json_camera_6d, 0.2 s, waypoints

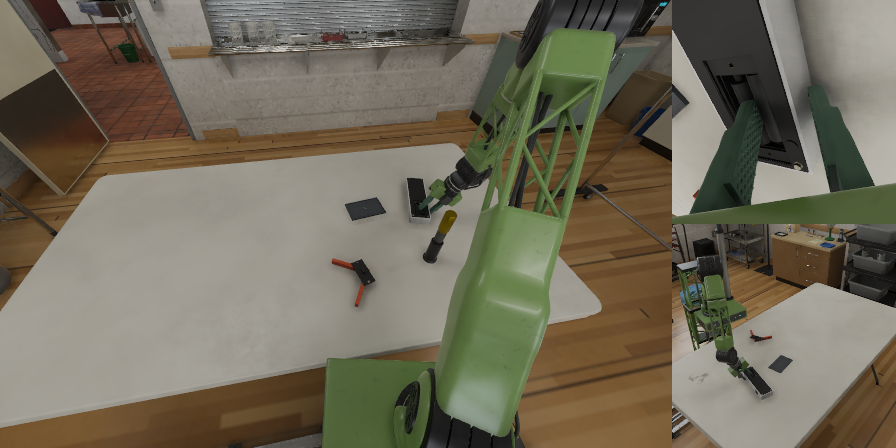R 358 -54 1030, -45 55 70, 88 39 27, 37. Base. Head 2 48. Camera 747, 0 -67 -74
{"arm": {"position": [0.358, -0.054, 1.030], "rotation": [0.125, -0.741, 0.660, 0.883, 0.386, 0.266], "gripper": 0.037}, "base": [0.000, 0.000, 0.000], "head": [0.034, 0.836]}

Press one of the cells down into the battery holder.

{"arm": {"position": [0.358, -0.054, 1.030], "rotation": [0.126, -0.741, 0.659, 0.883, 0.386, 0.266], "gripper": 0.043}, "base": [0.000, 0.000, 0.000], "head": [0.034, 0.836]}
